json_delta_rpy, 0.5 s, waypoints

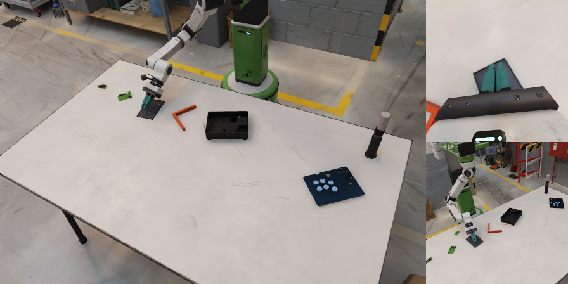R 718 -225 801, 80 -13 -59, -16 -99 0, 6. Base. Camera 1633 824 1897, -56 -40 -73, -49 86 -9

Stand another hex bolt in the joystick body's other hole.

{"arm": {"position": {"x": 42.7, "y": 154.3, "z": 102.4}, "rotation": {"roll": 3.2, "pitch": 21.3, "yaw": 1.2}, "grip": 0.04}}
